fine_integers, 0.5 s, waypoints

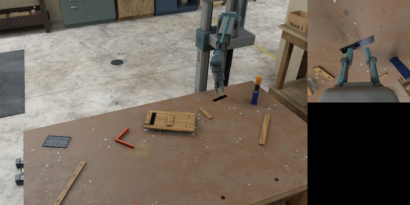R 555 -353 59, 14 14 -98, 11 98 15, 32. Base. Camera 2097 -1420 1209, -78 28 -56, 35 94 -2
55487,-35291,5943,1812,29989,2222,3210,0,0,0

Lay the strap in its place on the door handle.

56260,-35362,6376,-2827,31267,-81,3212,-11,-17,0
